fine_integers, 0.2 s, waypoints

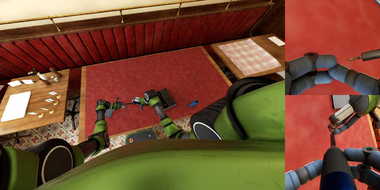R 429 -22 917, 33 71 -62, 38 50 77, 18, tips 0 -17 127, 12 21 131, -12 15 130. L 473 86 817, 27 -59 -76, -64 -70 31, 0, tips 0 4 129, 12 -4 130, -12 -4 131. Base. Camera 94 -14 1737, 43 -10 -90, -23 -97 0
42890,-2177,91664,7650,26092,12945,1788,0,-1677,12686,1152,2122,13112,-1152,1520,12973,47257,8636,81746,24258,-7956,6380,0,0,394,12881,1152,-357,13023,-1151,-441,13059,0,0,0

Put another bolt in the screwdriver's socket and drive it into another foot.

42808,-2226,91773,7525,26104,12932,270,0,-471,11987,1152,726,12590,-1152,720,12466,47240,8571,81740,24291,-7988,6306,0,0,343,12889,1151,-273,12949,-1151,-331,13024,-1,12,1
